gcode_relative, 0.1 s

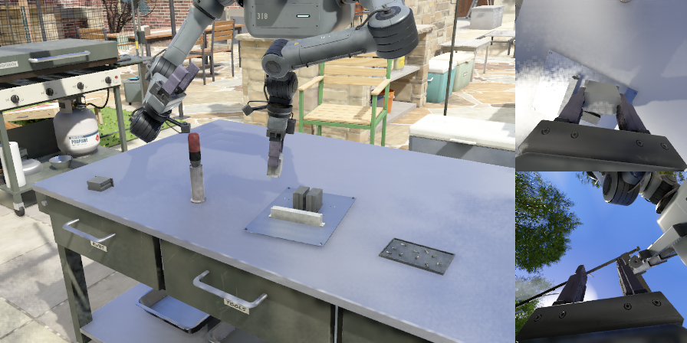R 455 -97 407, -13 65 75, -99 -15 -4, 54. L 316 76 152, 3 -10 -99, -95 -30 0, 55. Base. Camera 1455 645 601, -82 -45 -36, -47 88 -3

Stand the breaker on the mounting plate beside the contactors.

T2 G91 G1 X-5.5 Y4.2 Z-9.7 A1.5 B0.5 C-4.0 S40.3
